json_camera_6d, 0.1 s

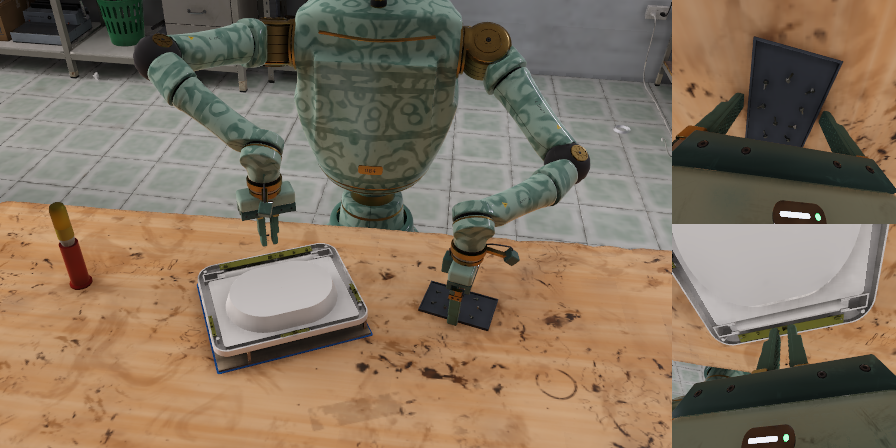R -140 30 1315, 0 80 60, -95 19 -26, 12. L 260 161 1317, 0 80 60, -39 55 -74, 106. Base. Camera 937, 0 -80 -60
{"right": {"position": [-0.140, 0.030, 1.315], "rotation": [0.325, 0.565, -0.758, -0.946, 0.193, -0.262], "gripper": 0.012}, "left": {"position": [0.260, 0.161, 1.317], "rotation": [0.920, 0.238, -0.312, -0.392, 0.553, -0.735], "gripper": 0.106}, "base": [0.000, 0.000, 0.000]}

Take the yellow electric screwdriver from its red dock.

{"right": {"position": [-0.140, 0.030, 1.315], "rotation": [0.325, 0.565, -0.758, -0.946, 0.193, -0.261], "gripper": 0.012}, "left": {"position": [0.260, 0.155, 1.312], "rotation": [0.920, 0.238, -0.312, -0.392, 0.553, -0.735], "gripper": 0.106}, "base": [0.000, 0.000, 0.000]}
